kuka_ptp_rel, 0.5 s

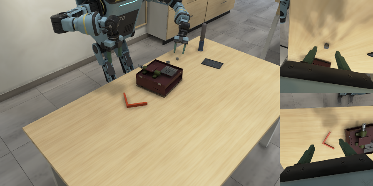R joints 124 70 -97 108 97 -95 27, 445 -392 1048, 0 0 -100, -18 98 0, 80. L joints 53 69 -61 111 -96 42 145, 424 276 814, 25 -52 -82, 90 43 -1, 60. Torso joints 458. Base. Camera 1433 -1169 1768, -56 55 -62, 71 71 0

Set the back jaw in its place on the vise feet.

L: PTP_REL {A1 -0.31, A2 -1.94, A3 -0.48, A4 -1.24, A5 -1.92, A6 -0.39, A7 1.01}
L: GRIP(40.9)
